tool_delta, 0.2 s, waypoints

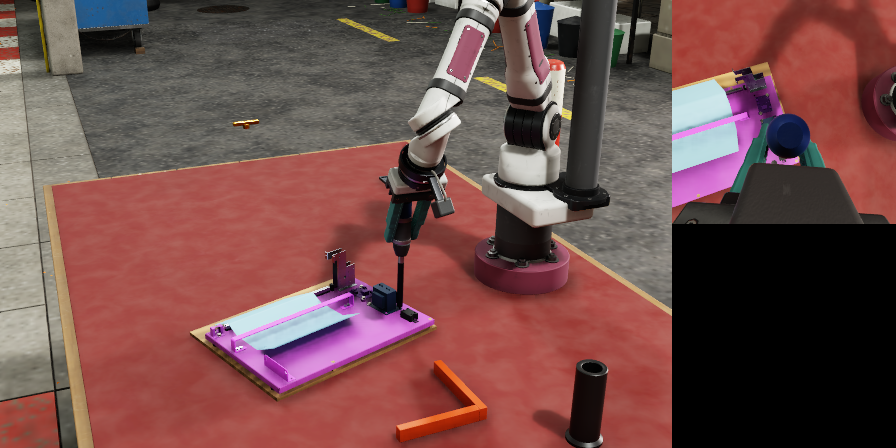R 97 537 1249, -14 88 46, 96 1 28, 30. Camera 1456, -1 38 92, 100 2 0

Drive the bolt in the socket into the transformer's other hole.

R501502500500500500470
